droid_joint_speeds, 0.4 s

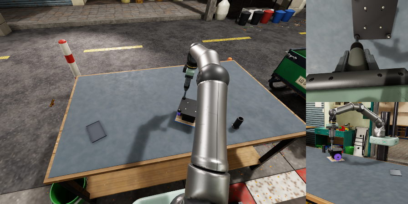R joints 23 57 9 50 -6 71 -76, 705 -221 261, 4 2 -100, -87 50 -3, 35. Torso joints 587. Base. Camera 11 136 841, 69 -13 -71, -18 -98 0

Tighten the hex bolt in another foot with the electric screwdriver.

[0.00, 0.00, 0.00, 0.00, 0.00, 0.00, 0.00, 0.76, 0.000, 0.000, 0.000, 0.000]
